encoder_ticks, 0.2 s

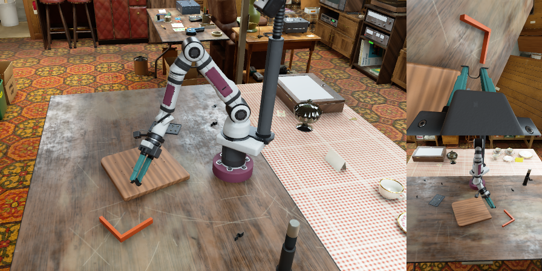R joints 49 31 134 -50 -45 -54, 365 -211 104, 73 0 -68, 68 -11 73, 24. Camera 1142 506 932, -74 -42 -52, -51 86 3
2600,2399,3574,1480,1539,1432,24

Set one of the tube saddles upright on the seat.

2684,2421,3547,1484,1505,1215,16
